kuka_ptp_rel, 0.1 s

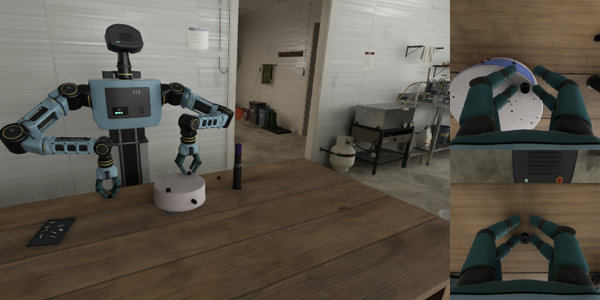R joints 46 50 -85 129 -125 86 169, 273 -133 777, -9 0 -100, -1 100 0, 12, tips 19 -14 131, 19 14 131, -19 15 131, -19 -16 131. L joints 49 54 -61 120 -106 100 150, 371 198 872, -12 0 -99, -1 100 0, 26, tips 19 21 131, 19 -21 131, -19 -21 131, -19 21 131. Torso joints 687. Base. Camera 1442 -149 1320, -85 42 -30, 44 90 2

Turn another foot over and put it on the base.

R: GRIP(4.0)
R: SET_thumb({thumb_x 0.0, thumb_y 2.4, thumb_z 0.2})
R: SET_index({index_x 0.0, index_y -2.2, index_z 0.2})
R: SET_middle({middle_x 0.0, middle_y 5.0, middle_z -0.1})
R: SET_ring({ring_x 0.0, ring_y -3.5, ring_z -1.1})
